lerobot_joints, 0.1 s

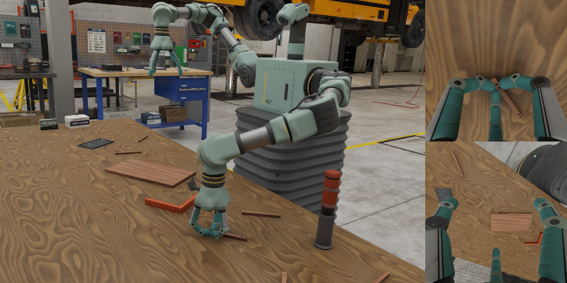R joints -8 133 11 100 -78 101 73, 383 -430 370, 0 0 -100, 0 100 0, 142, tips 0 -80 147, 69 40 147, -69 40 147. L joints 85 37 -107 70 -111 82 -133, 586 296 -1, 0 0 -100, -80 -61 0, 6, tips 0 14 132, 7 -6 131, -7 -6 131. Torso joints 305. Base. Camera 1080 1015 502, -54 -80 -27, -83 55 4
{"right_j1.pos": -7.6, "right_j2.pos": 133.5, "right_j3.pos": 10.8, "right_j4.pos": 99.6, "right_j5.pos": -78.4, "right_j6.pos": 100.7, "right_j7.pos": 73.3, "right_grip.pos": 100, "right_thumb_x.pos": 0.0, "right_thumb_y.pos": -79.9, "right_thumb_z.pos": 146.8, "right_index_x.pos": 68.9, "right_index_y.pos": 39.9, "right_index_z.pos": 147.0, "right_middle_x.pos": -68.9, "right_middle_y.pos": 39.9, "right_middle_z.pos": 147.0, "left_j1.pos": 84.9, "left_j2.pos": 37.2, "left_j3.pos": -107.2, "left_j4.pos": 70.3, "left_j5.pos": -110.7, "left_j6.pos": 82.2, "left_j7.pos": -132.9, "left_grip.pos": 4, "left_thumb_x.pos": 0.0, "left_thumb_y.pos": 14.4, "left_thumb_z.pos": 131.5, "left_index_x.pos": 7.0, "left_index_y.pos": -5.7, "left_index_z.pos": 131.3, "left_middle_x.pos": -7.2, "left_middle_y.pos": -5.6, "left_middle_z.pos": 131.0, "t1.pos": 305.1, "forward.pos": 0.0, "left.pos": 0.0, "turn_left.pos": 0.0}

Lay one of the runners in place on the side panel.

{"right_j1.pos": -6.3, "right_j2.pos": 133.3, "right_j3.pos": 9.7, "right_j4.pos": 101.0, "right_j5.pos": -76.9, "right_j6.pos": 99.5, "right_j7.pos": 72.0, "right_grip.pos": 86, "right_thumb_x.pos": 0.0, "right_thumb_y.pos": -68.6, "right_thumb_z.pos": 146.4, "right_index_x.pos": 58.9, "right_index_y.pos": 34.1, "right_index_z.pos": 146.5, "right_middle_x.pos": -58.9, "right_middle_y.pos": 34.1, "right_middle_z.pos": 146.5, "left_j1.pos": 85.8, "left_j2.pos": 37.5, "left_j3.pos": -107.3, "left_j4.pos": 71.2, "left_j5.pos": -110.7, "left_j6.pos": 82.9, "left_j7.pos": -132.8, "left_grip.pos": 0, "left_thumb_x.pos": 0.0, "left_thumb_y.pos": 4.6, "left_thumb_z.pos": 124.9, "left_index_x.pos": 4.0, "left_index_y.pos": 3.3, "left_index_z.pos": 126.3, "left_middle_x.pos": -7.0, "left_middle_y.pos": 2.4, "left_middle_z.pos": 128.7, "t1.pos": 304.9, "forward.pos": 0.0, "left.pos": 0.0, "turn_left.pos": 0.0}
